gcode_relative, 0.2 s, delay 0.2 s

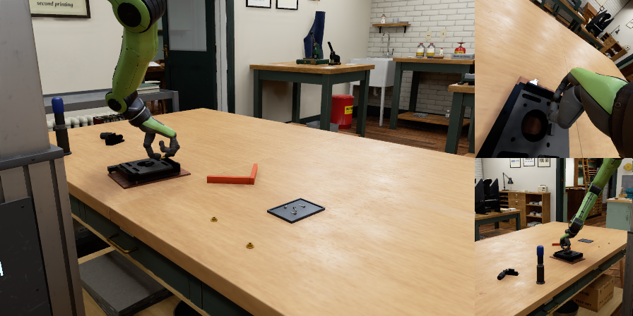R 74 -511 45, 0 0 -100, -39 -92 0, 2, tips 18 35 106, 18 60 108, 7 44 68, -10 41 60. Base. Camera -868 142 389, 67 -69 -29, -72 -70 -1

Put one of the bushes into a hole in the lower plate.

G91 G1 X0.4 Y0.0 Z-0.8 A0.0 B0.1 C-0.3 S0.0
